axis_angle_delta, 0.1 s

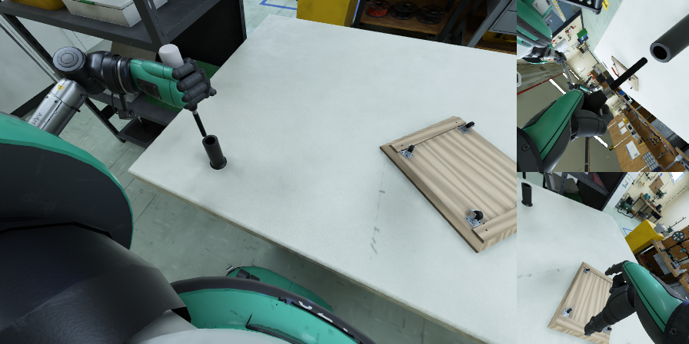R 471 -271 261, 0 0 -100, 71 70 0, 72, tips 15 -12 123, 15 105 124, 6 44 74, -10 40 66, -21 39 60. L 418 300 248, 91 -41 -10, 42 90 15, 0, tips 35 -63 103, 20 -36 69, 5 -36 69, -9 -31 66, -21 -30 64. Base. Head 27 52. Camera 122 34 513, 44 28 -85, 45 -89 -6

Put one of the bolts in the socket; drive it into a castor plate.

right position: 0.0 0.0 0.0; gripper: 7.2; thumb: 0.0 0.0 0.0; index: 0.0 0.0 0.0; middle: 0.0 0.0 0.0; ring: 0.0 0.0 0.0; little: 0.0 0.0 0.0
left position: 0.0 0.0 0.0; rotation: 0.42 0.90 0.12 0.3; thumb: 0.0 -0.3 -0.1; index: 0.1 -1.0 -1.3; middle: 0.0 -0.7 -1.2; ring: -0.1 -0.8 -1.6; little: -0.1 -0.9 -1.9
